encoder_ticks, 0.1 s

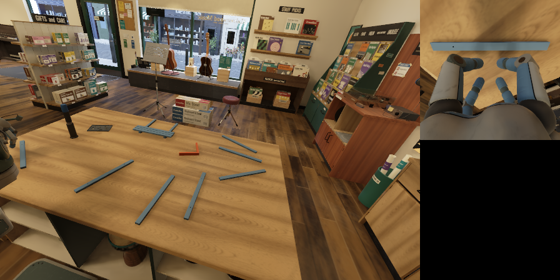R joints -5 -55 50 72 0 59 -131, 469 437 81, 0 0 -100, -98 -19 0, 45, tips 0 -32 158, 33 0 157, 0 32 158, -32 0 157. Torso joints 567. Base. Camera -51 -770 695, 85 16 -51, 24 -97 10
1988,1427,2614,2864,2043,2714,560,45,0,-32,158,33,0,157,0,32,158,-32,0,157,567,0,0,2048

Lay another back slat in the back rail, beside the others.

2000,1439,2637,2863,2042,2692,536,45,0,-32,157,33,0,158,0,32,158,-32,0,157,567,0,0,2048
